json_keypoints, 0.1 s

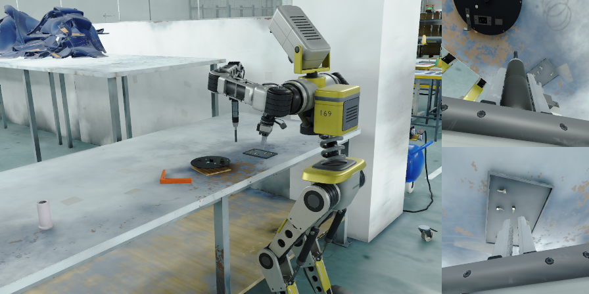R 427 -229 42, 18 7 -98, -40 92 0, 10. L 468 -71 232, 0 -1 -100, 53 -85 1, 30. Base. Camera -794 1528 649, 62 -73 -27, -77 -64 -3
{"right": {"points": [405.9, -237.6, 159.4, 432.9, -242.5, 41.6, 421.0, -214.9, 41.5]}, "left": {"points": [468.0, -70.0, 352.0, 481.2, -92.3, 232.2, 454.4, -49.6, 231.9]}, "base": [0.0, 0.0, 0.000]}

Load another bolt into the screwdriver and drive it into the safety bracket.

{"right": {"points": [404.8, -237.3, 156.4, 432.1, -244.8, 38.6, 420.4, -213.9, 38.5]}, "left": {"points": [467.7, -69.9, 353.0, 478.3, -88.0, 233.1, 456.9, -53.8, 232.9]}}
